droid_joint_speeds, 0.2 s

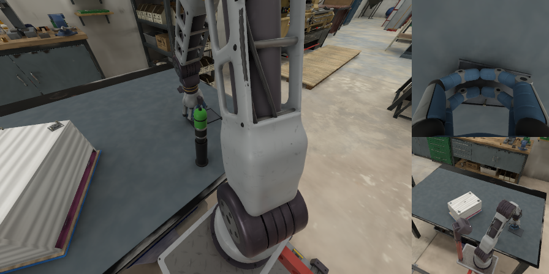R joints 19 21 119 -11 36 71, 759 -183 8, 2 -13 -99, 14 -98 13, 0, tips 18 -8 130, 18 7 130, -18 9 131, -18 -9 131. Torso joints 220. Base. Camera 311 138 433, 53 -45 -72, -65 -76 0

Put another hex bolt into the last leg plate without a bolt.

[0.00, -0.05, -0.02, 0.02, 0.06, -0.02, 1.00, 0.000, 0.000, 0.000, 0.000, 0.000, 0.000, 0.000, 0.000, 0.000, 0.000, 0.000, 0.000, 0.000, 0.000, 0.000, 0.00]
